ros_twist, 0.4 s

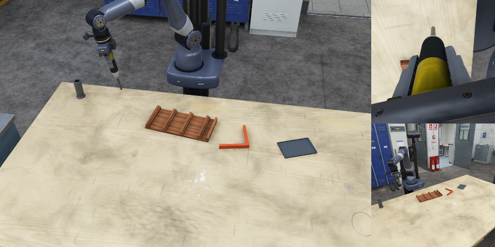R 418 -286 262, -7 13 -99, -99 -15 5, 35. Base. Camera 1847 367 1256, -73 -16 -67, -20 98 -2

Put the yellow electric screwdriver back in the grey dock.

twist: {linear: {x: -0.050, y: -0.219, z: 0.034}, angular: {x: -0.12, y: -0.08, z: 0.36}}
gripper: {position: 0.000}
cmd_vel: {linear: {x: 0.000, y: 0.000}, angular: {z: 0.000}}
